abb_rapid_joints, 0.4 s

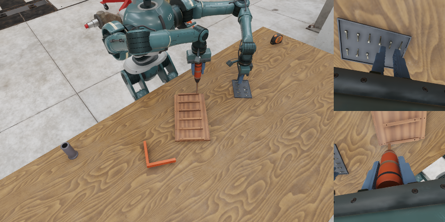R joints 116 6 -105 104 -67 73 -54, 346 50 179, 0 1 -100, -57 -82 -1, 36. L joints 89 59 -105 103 -94 75 -89, 446 297 40, 0 0 -100, -73 68 0, 17. Torso joints 320. Base. Camera 920 -545 851, -54 36 -76, 62 78 -7
T_ROB_R: MoveAbsJ [115.9,5.9,-104.9,103.7,-67.0,73.1,-53.8], vmax, fine, tool0;
T_ROB_R: g_MoveTo 36.5;
T_ROB_L: MoveAbsJ [89.4,59.1,-105.2,103.0,-94.1,74.7,-88.7], vmax, fine, tool0;
T_ROB_L: g_MoveTo 16.8;
Set_torso [319.9];
Set_base [0.0,0.0,0.0];

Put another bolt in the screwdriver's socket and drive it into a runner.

T_ROB_R: MoveAbsJ [115.6,6.0,-105.2,104.0,-67.5,72.7,-53.6], vmax, fine, tool0;
T_ROB_R: g_MoveTo 0.0;
Set_base [0.1,0.1,0.0];
